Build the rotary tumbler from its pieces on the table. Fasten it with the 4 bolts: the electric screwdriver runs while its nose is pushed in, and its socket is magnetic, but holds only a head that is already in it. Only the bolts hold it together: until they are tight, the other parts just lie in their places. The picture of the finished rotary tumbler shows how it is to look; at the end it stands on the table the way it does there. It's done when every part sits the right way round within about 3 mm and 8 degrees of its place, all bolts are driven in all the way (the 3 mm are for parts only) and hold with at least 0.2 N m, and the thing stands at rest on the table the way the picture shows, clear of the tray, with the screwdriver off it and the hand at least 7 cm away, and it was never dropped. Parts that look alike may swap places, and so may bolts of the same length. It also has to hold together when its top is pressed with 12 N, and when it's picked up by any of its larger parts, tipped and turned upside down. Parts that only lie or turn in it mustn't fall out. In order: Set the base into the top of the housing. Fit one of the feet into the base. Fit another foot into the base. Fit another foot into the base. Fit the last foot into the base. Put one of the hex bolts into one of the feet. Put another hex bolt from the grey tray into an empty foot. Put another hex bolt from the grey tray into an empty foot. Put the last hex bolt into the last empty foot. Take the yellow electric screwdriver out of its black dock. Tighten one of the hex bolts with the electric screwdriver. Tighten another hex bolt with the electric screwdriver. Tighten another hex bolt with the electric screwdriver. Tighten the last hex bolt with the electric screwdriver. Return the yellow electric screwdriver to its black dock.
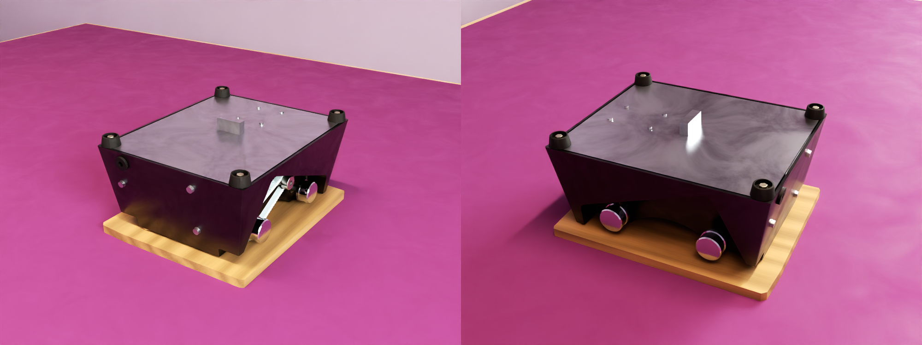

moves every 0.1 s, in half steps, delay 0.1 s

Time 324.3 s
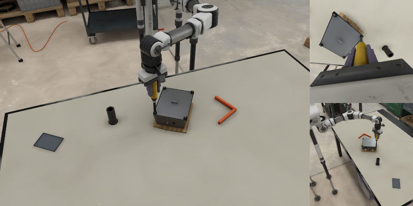C546 R492687443500600501420500440030e552637509

hold
hold
R502508499
R502510499
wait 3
R502510499
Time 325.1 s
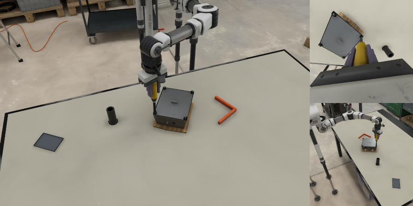C546 R492688443500600501420500440030e552637509

hold
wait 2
R503510497
hold
hold
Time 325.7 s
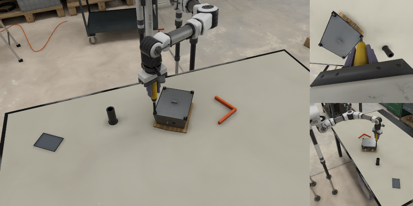C546 R492688443500600501420500440030e552637509

R502510499
hold
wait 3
R502512499
hold
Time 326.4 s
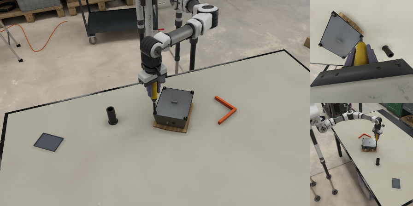C546 R492688443500600501420500440030e552637509

R502510499
hold
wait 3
R503512497
hold
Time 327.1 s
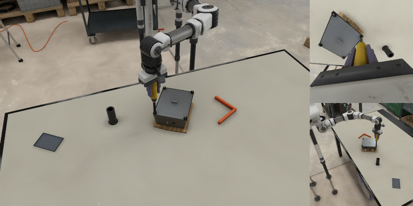C546 R492688443500600501420500440030e552637509

R502510499
hold
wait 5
Re500496500
hold
